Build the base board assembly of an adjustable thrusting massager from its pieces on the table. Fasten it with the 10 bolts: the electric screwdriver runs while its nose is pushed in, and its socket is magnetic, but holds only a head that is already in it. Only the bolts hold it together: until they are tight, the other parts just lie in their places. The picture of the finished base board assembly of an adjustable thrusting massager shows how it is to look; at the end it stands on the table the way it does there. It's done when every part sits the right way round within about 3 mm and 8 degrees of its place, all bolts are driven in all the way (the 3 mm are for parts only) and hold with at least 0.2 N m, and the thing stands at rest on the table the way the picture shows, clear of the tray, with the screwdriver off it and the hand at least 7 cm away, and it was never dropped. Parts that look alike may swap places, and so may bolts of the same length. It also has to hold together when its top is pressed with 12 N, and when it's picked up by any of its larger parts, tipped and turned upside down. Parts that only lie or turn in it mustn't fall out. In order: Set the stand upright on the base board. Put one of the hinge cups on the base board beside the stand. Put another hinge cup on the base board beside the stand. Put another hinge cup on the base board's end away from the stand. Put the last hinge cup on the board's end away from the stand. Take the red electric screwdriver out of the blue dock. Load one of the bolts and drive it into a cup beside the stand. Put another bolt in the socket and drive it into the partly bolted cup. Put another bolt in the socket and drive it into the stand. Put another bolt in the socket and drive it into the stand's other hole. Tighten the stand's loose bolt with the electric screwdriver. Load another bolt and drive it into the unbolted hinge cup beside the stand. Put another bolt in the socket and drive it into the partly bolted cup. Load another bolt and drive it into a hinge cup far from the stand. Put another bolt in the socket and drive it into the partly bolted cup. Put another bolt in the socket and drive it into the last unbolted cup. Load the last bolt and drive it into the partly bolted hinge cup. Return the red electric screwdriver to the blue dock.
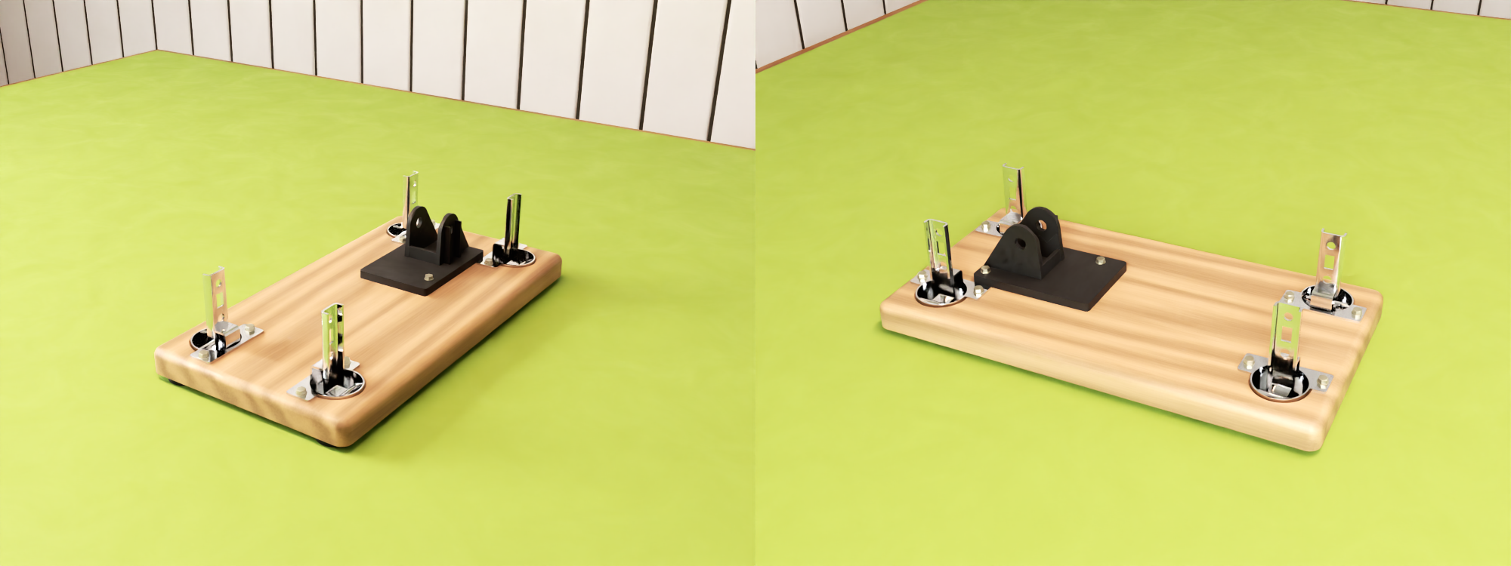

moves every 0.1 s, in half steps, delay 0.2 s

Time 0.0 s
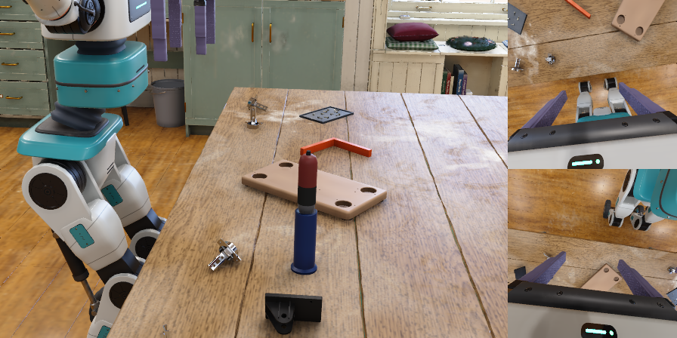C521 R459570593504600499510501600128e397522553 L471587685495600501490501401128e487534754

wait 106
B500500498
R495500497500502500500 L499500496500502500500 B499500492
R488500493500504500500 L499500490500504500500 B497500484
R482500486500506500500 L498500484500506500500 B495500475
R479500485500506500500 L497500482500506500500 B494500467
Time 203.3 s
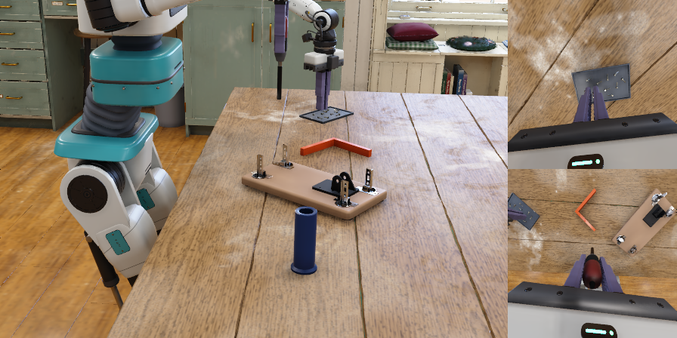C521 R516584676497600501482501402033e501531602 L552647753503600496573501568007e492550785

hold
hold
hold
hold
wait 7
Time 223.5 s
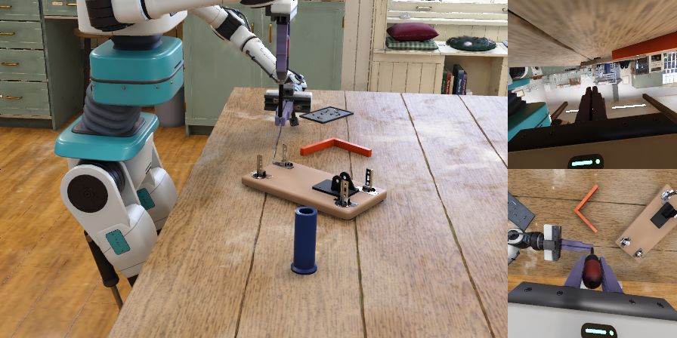C521 R517596676496600502482501402033e503537602 L516633674481503402598501481003e481587781

hold
hold
L500500500
hold
hold
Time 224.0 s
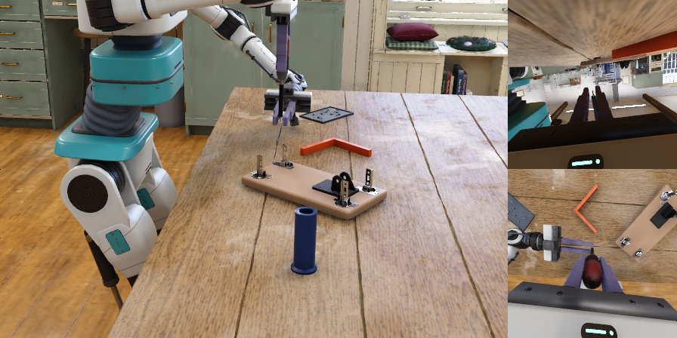C521 R518596676496600501482501402033e503537602 L516633674480504402598500480016e481587781

hold
hold
hold
hold
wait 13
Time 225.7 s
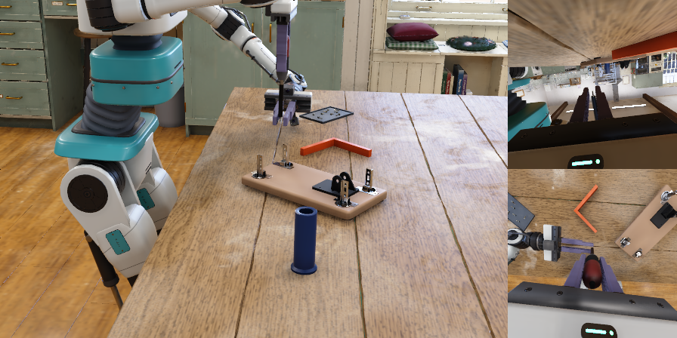C521 R518596676496600501482501402033e503537602 L516633674480503402598500480016e481587781

hold
hold
hold
hold
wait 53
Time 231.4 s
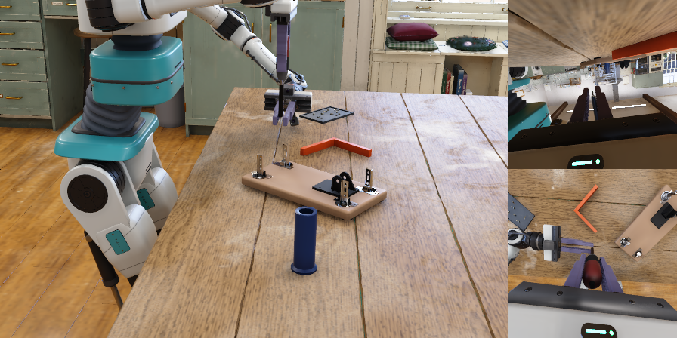C521 R518596676496600501482501402033e503537602 L516633674480503402598500480016e481587781

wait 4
R499494498 L502500506
R502488493500498500500 L502500514
R513484480500492500500 L508502531507498496500
R526484458500486500500 L518504551518498489500
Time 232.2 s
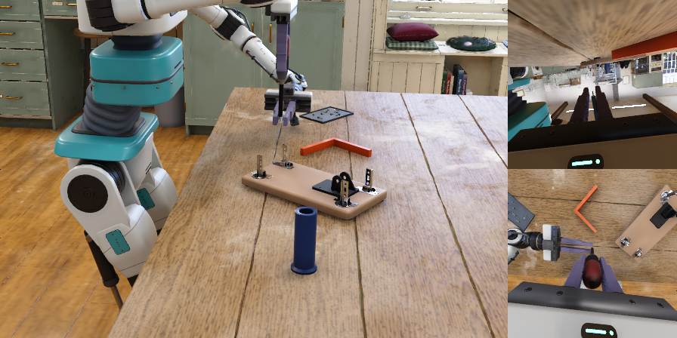C521 R518596676496600501482501402033e503537602 L516633675480503402598500480016e481587781

R535486437500478500500 L528506569532498481500
R544492422500472500500 L538512581545498476500
R549498417500470500500 L542516590555500473494
R553500418499468498500 L544516598559502472500
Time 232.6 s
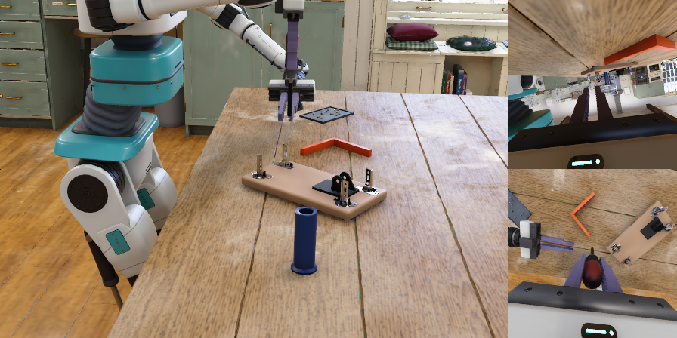C521 R524593665496600501496501400033e502536595 L521634688484524404598493482016e479580787

R553500418499468498500 L545514602559504472500
R549500417500468500500 L545514602561504472500e498444515
R548500415500468500500 L547514601561506474500
R550500413499468498500 L548510603562508476500
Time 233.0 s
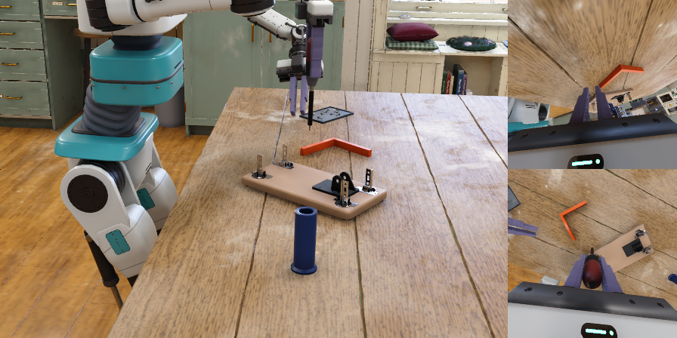C521 R535593646496600501520501402033e499538583 L531638711492565425595482474011e477565794

R551502410499468498500 L546508606565510479500
R549502411498466499500 L544506606565510481500
R550502413498466501500 L546502604564510483500
R554500416500468500500 L548500605564510485500e534482479
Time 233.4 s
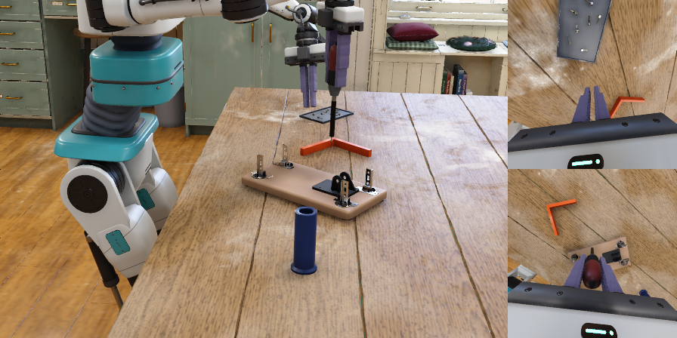C521 R546594625497600500544501410033e495540574 L542640735503593464589481459010e478557795

R554498416499468498500 L545502600563510488500
R552498416499468496500 L538506589555510490500
R544504424499472498500 L526518568542508493500
R536510441499478498500 L516528539526504497500
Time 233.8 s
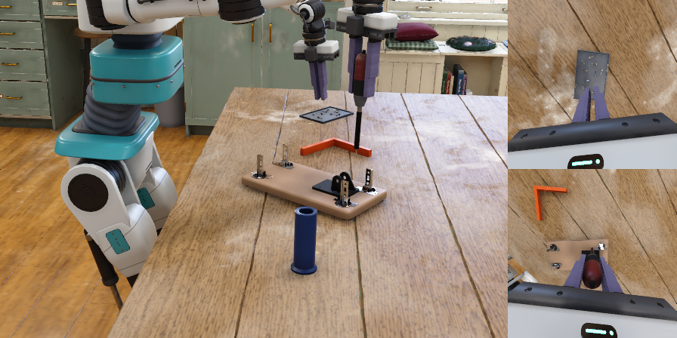C521 R558594605497600499565501424033e494540572 L552639758513599509584493447010e484553791

R525522462498484499500 L506532515512502499500
R512536482498492499500 L499524504
R503542497 L498516501
R502542499
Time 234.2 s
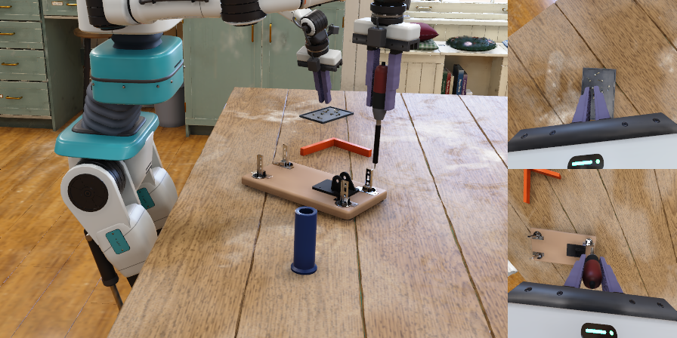C521 R565598593497600498576501435033e495541573 L556644765516596524583501444010e488555788

R502538499
R500526500 L498500501
R500514500
R500504500500498500500
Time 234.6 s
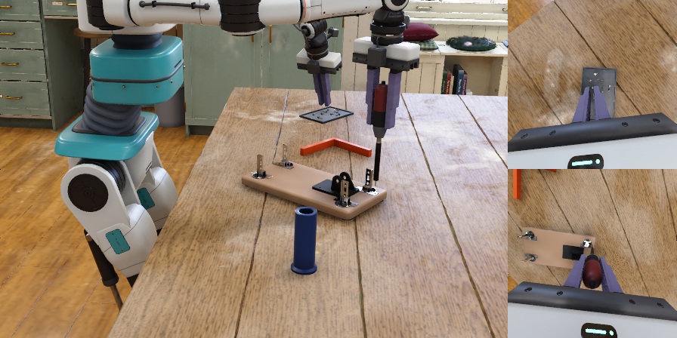C521 R566608593498600498576500435033e495546573 L556646765516596524583500444010e488556788

R500498500
hold
hold
hold
hold
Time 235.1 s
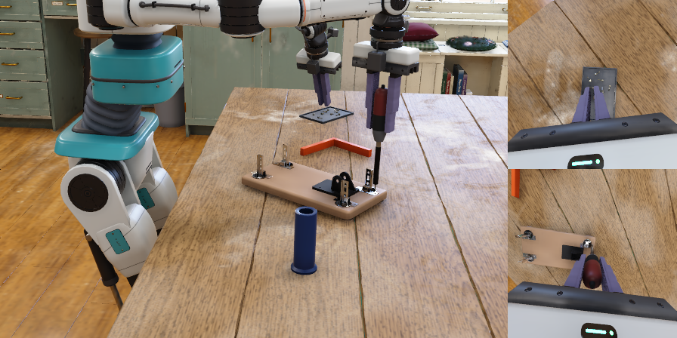C521 R566609593498600498576500435033e495547573 L556646765516596524583500444010e488556788

hold
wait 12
R501504502
R501512504
R501514504
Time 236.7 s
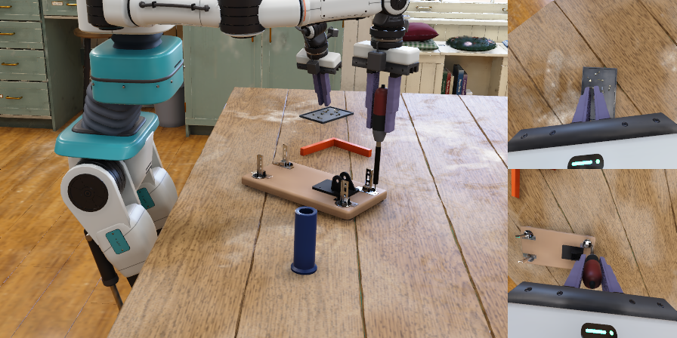C521 R566609593498600498576500435033e495547573 L556646765516596524583500444010e488556788

R502508501
R502504501
R499502504
R497502503
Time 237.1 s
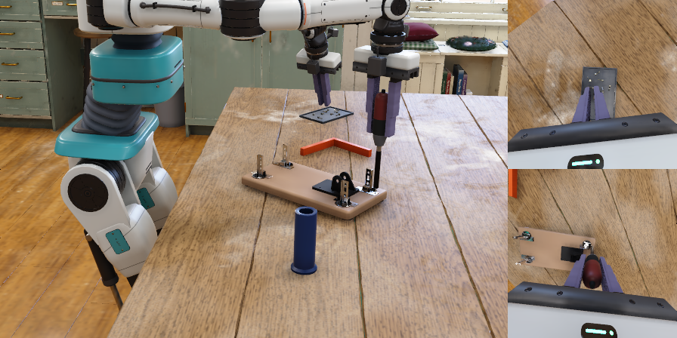C521 R566612593498600498576500435033e496548573 L556646765516596524583500444010e488556788

R496502501
R495500497
R495500497
R499500496501502502500
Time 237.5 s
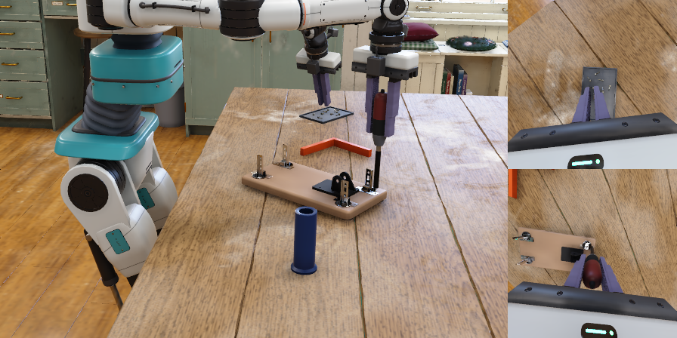C521 R566612594498600498576500435033e495548573 L556646765516596524583500444010e488556788

R501498498
hold
R502498501
hold
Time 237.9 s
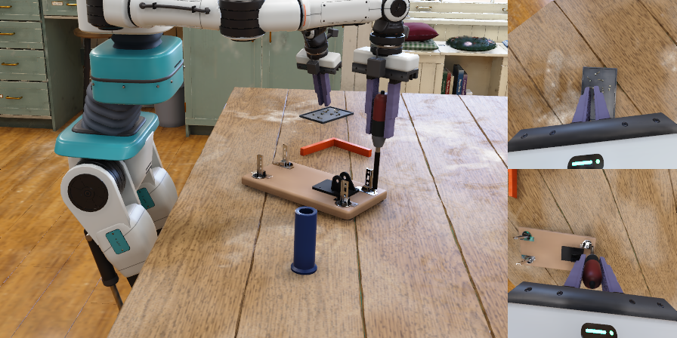C521 R566612593497600498576501435033e495549573 L556646765516596524583500444010e488556788

R503500503
R501500502
R499500502
R496500501
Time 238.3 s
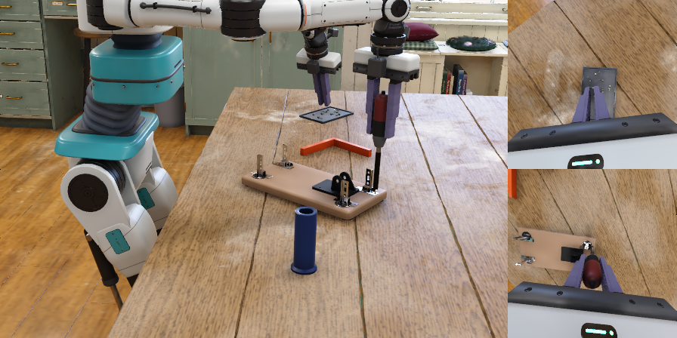C521 R566612594497600498576501435033e496549574 L556646765516596524583500444010e488556788

hold
R498500499
R499500498
hold
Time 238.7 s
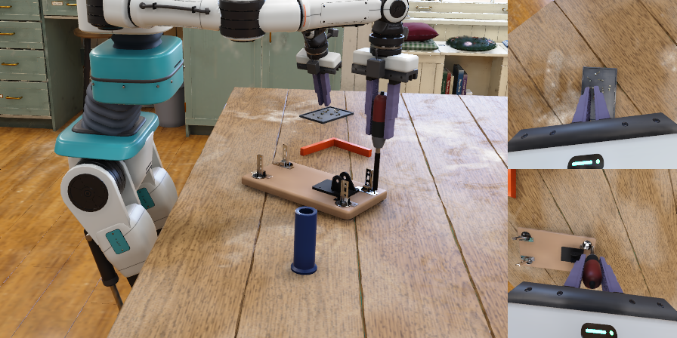C521 R566613594498600498576500435033e495549573 L556646765516596524583500444010e488556788

R502498499
R502500499
R501500502
R501500502
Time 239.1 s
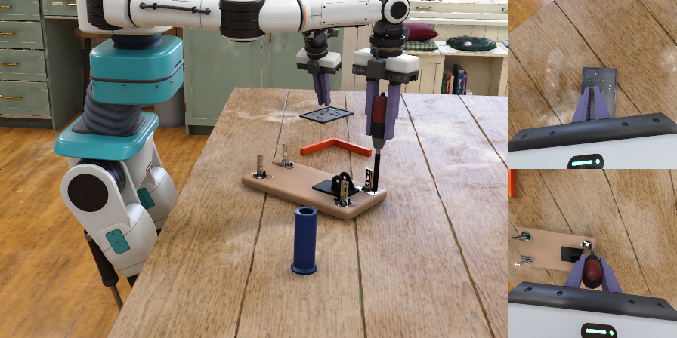C521 R566613593497600498576501435033e495549573 L556646765516596524583500444010e488556788

hold
R500500500
hold
hold
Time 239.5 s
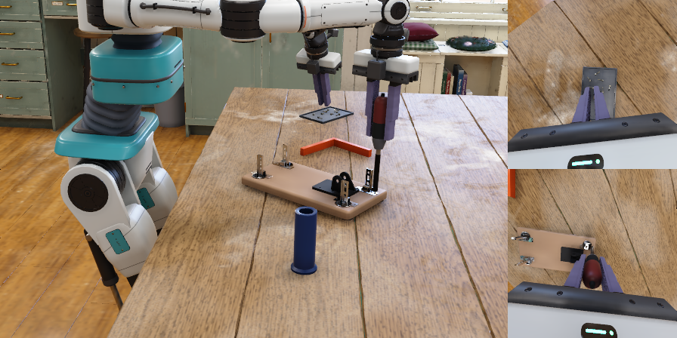C521 R566613593497600498576501435033e496549573 L556646765516596524583500444010e488556788

hold
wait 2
Re500510500
Le504496499
hold
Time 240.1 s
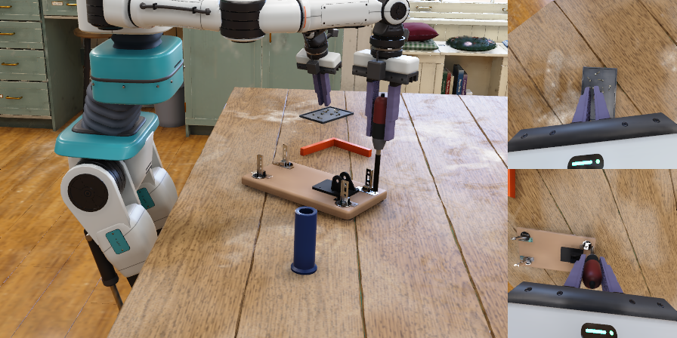C521 R566614593498600498576501435033e496549573 L556646765516596524583500444010e488556788

hold
hold
hold
hold
hold
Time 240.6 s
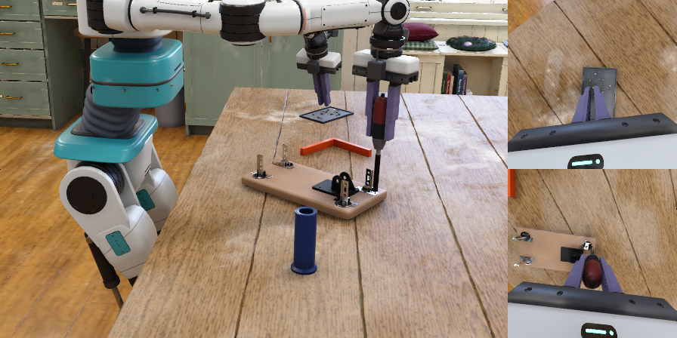C521 R566614593498600498576501435033e496551573 L556646765516596524583501444010e488555788

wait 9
R500502500
R500506500
R500510500
hold
R499510498
R499510498
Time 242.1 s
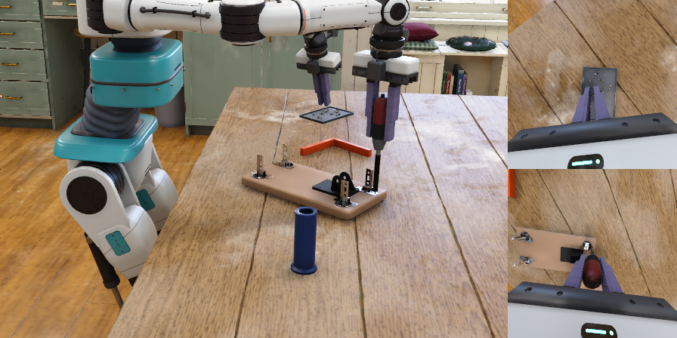C521 R566614593498600498576501435033e496551574 L555645765516596524583500444010e488555788

R499510498
R500510500
R500512500
hold
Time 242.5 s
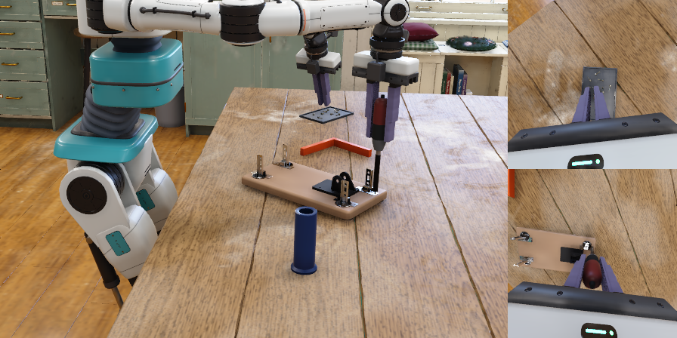C521 R566614593498600498576501435033e496551573 L555646766516596524583500444010e488555788

hold
R499512498
hold
hold
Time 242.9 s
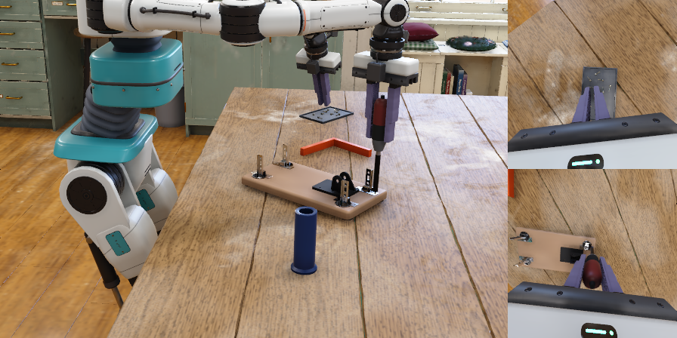C521 R566615593498600498576501435033e496551574 L555646766516596524583500444010e488555788

hold
R500512500
hold
hold
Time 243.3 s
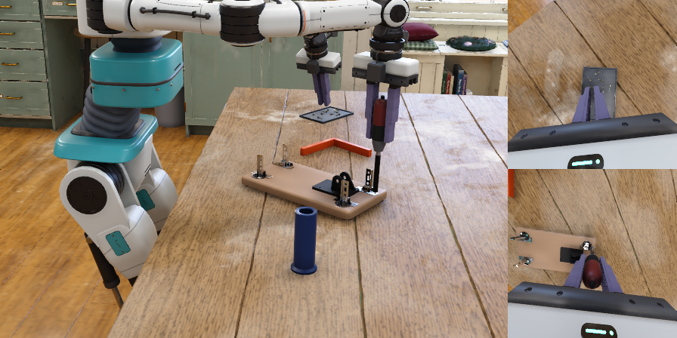C521 R566615593498600498576501435033e496551573 L555646766516596524583500444010e488555788

R499512498
hold
hold
R500512500
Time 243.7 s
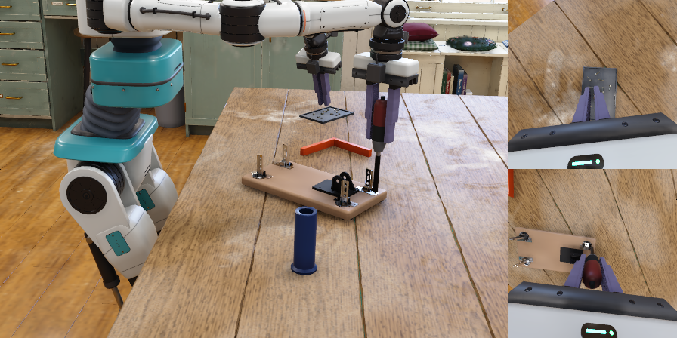C521 R566615593498600498576501435033e496551574 L555645766516596524583500444010e488555788

hold
hold
R499512498
hold
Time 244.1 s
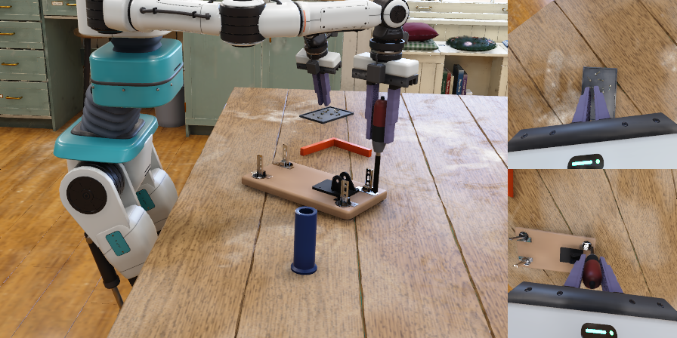C521 R566615594498600498576500435033e496551574 L555645766516596524583500444010e488555788

R499512498
hold
R500514500
hold
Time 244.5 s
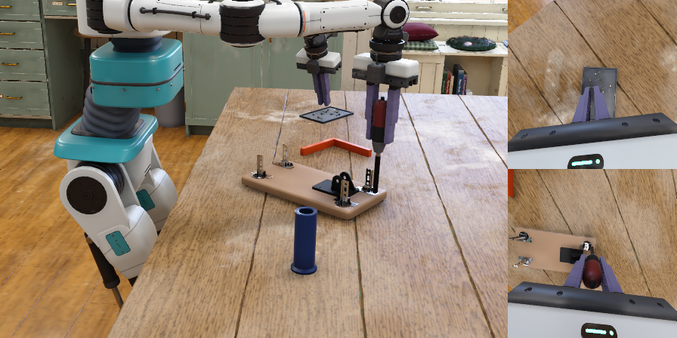C521 R566615593498600498576501435033e496552573 L555645766516596524583500444010e488555788

hold
hold
hold
hold
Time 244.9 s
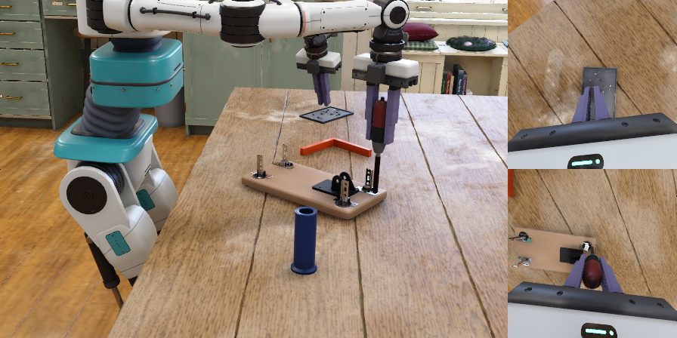C521 R566616594498600498576500435033e496552574 L555645766516596524583500444010e488555788

R499512498
hold
hold
R500514500
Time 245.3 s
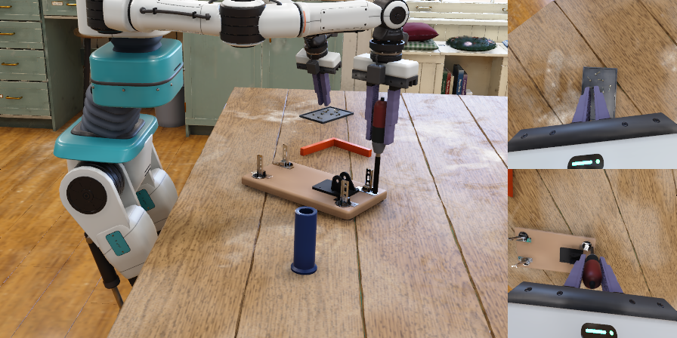C521 R566616593498600498576501435033e496552574 L555645766516596524583500444010e488555788

hold
R500512500
hold
hold
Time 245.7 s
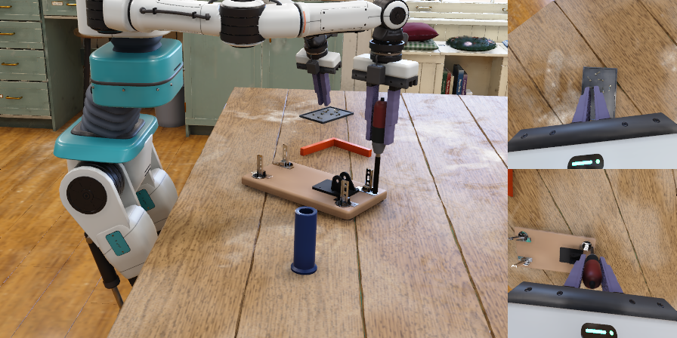C521 R566616593498600498576500435033e496552574 L555645766516596524583500444010e488555788

hold
hold
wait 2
Re498516499
hold
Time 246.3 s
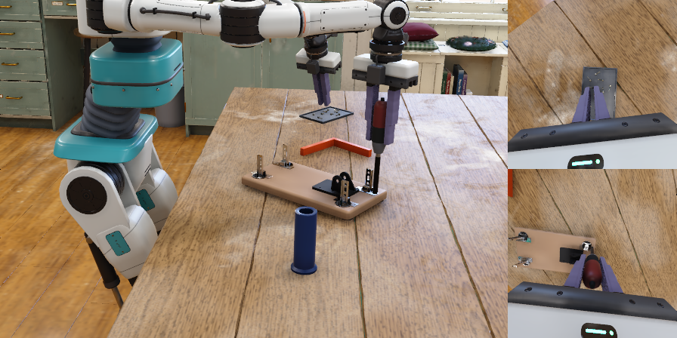C521 R566616593498600498576501435033e496552574 L555645766516596524583500444010e488555788

hold
hold
hold
hold
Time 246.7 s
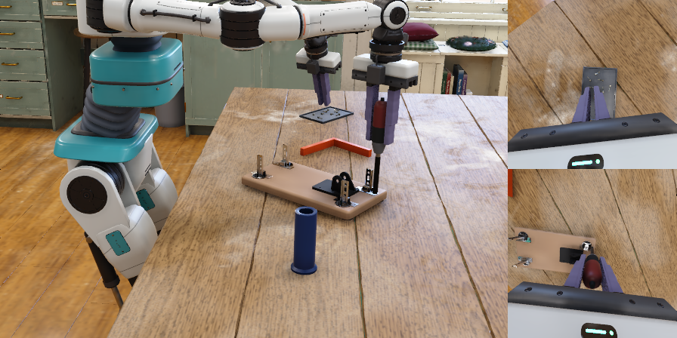C521 R566616593498600498576501435033e496553574 L555645766516596524583500444010e488555788

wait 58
R500492500 L502504499
R500450500 L501508498501498502500
R498434501 L499514496501496502500
R498452501 L497520497500496500500
L499522496
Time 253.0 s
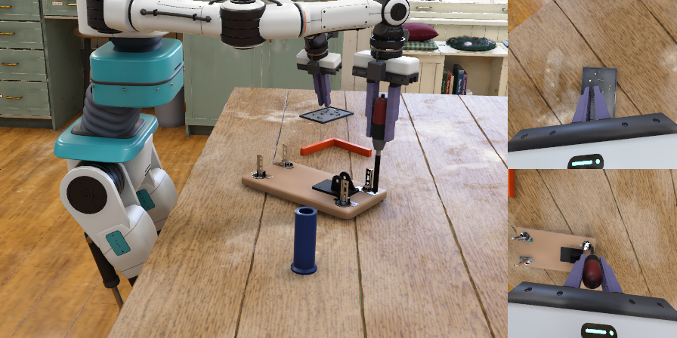C521 R566612593497600498576501435033e496551574 L556646765515596525583501444010e489556787

L501518498500498500500
L500514500
L501510502
hold
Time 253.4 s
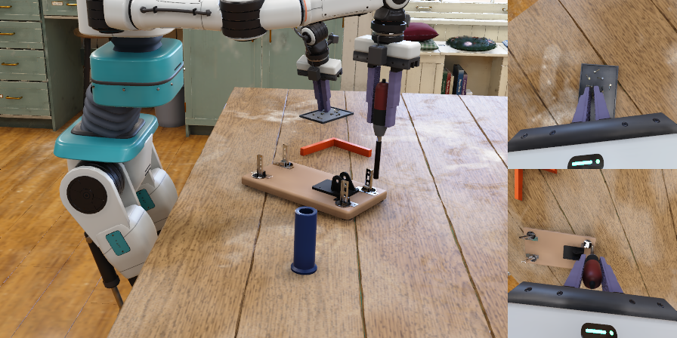C521 R566606593497600498576501435033e496548574 L556651764515596525584501446010e490557786

L500502500
L499500498500500500503
L500500500500500500503
L500500500500500500503
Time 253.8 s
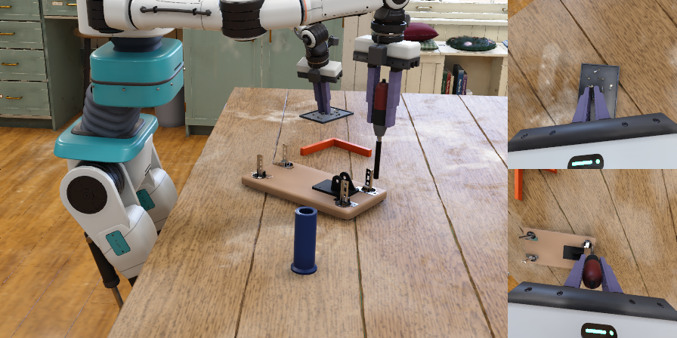C521 R566606594497600498576501435033e496548574 L556652765515596525584501446010e491558785

L500500500500500500495
hold
hold
hold
hold
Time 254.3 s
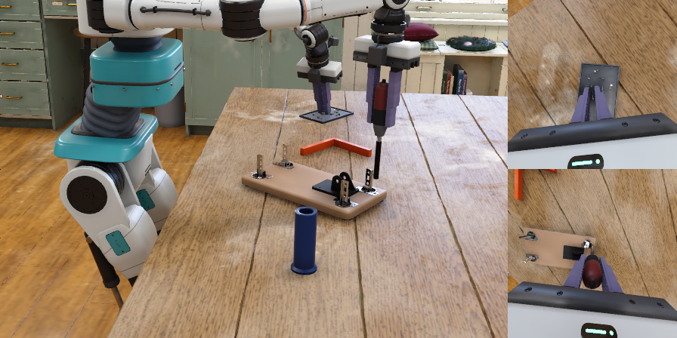C521 R566606593497600498576501435033e496548574 L556652765514596525584501446013e491558785

hold
L498500499
L497500497496500501500
L497500497493500504500
L497500495491500506500
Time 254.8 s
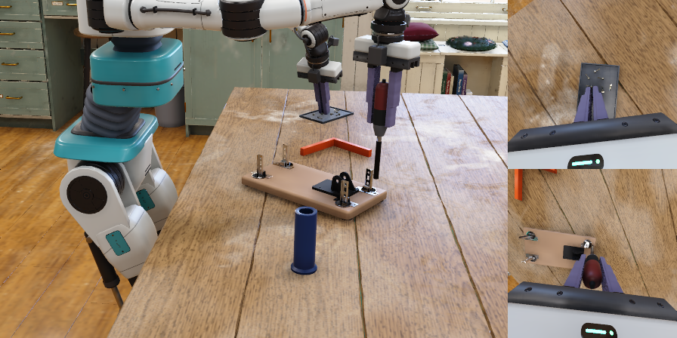C521 R566606593497600498576501435033e496548574 L555652764514596525584501446005e491558785

L497502495491500506500
L497502495489500507500
L495504497484500510500
L498504499477500514500
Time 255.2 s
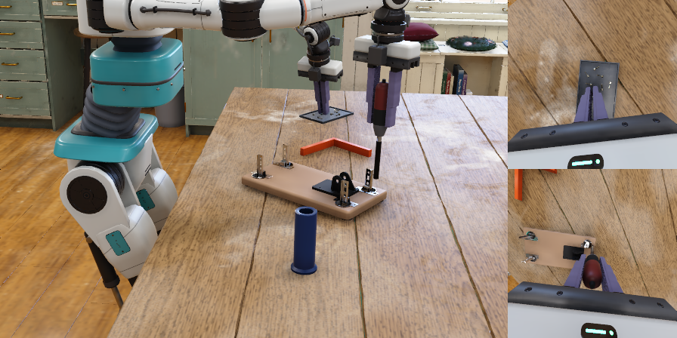C521 R566606593497600498576501435033e496548574 L555652763511598519584501446005e490558786

L501506502473500517500
L501506502475500515500
L501506502486500508500
L500508500
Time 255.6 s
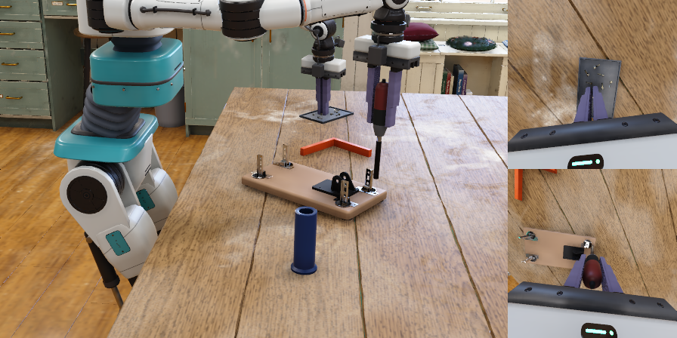C521 R566606593497600498576501435033e496548574 L554653763500600503584502446005e490559786

L501508502500500500500
R501498502
hold
L501508502502500499495
